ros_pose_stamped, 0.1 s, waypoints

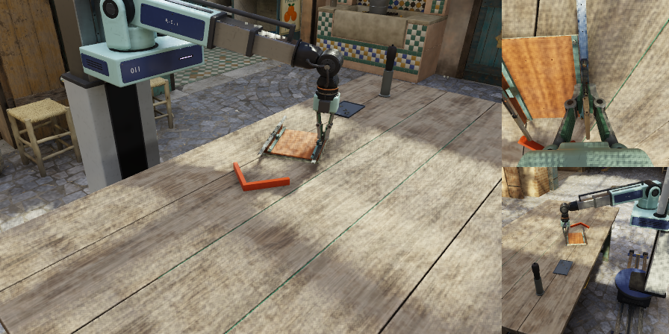R 648 268 54, -1 2 -100, 91 41 0, 9. Base. Camera 1292 -750 610, -60 63 -50, 73 68 0
pose: {position: {x: 0.6475, y: 0.2682, z: 0.0543}, orientation: {x: -0.544, y: -0.839, z: -0.004, w: 0.008}}
gripper: {position: 0.0092}
base: {forward: 0.0000, left: 0.0000, turn_left: 0.000}

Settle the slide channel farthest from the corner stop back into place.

pose: {position: {x: 0.6474, y: 0.2680, z: 0.0527}, orientation: {x: -0.547, y: -0.837, z: -0.003, w: 0.005}}
gripper: {position: 0.0088}
base: {forward: 0.0000, left: -0.0001, turn_left: 0.000}
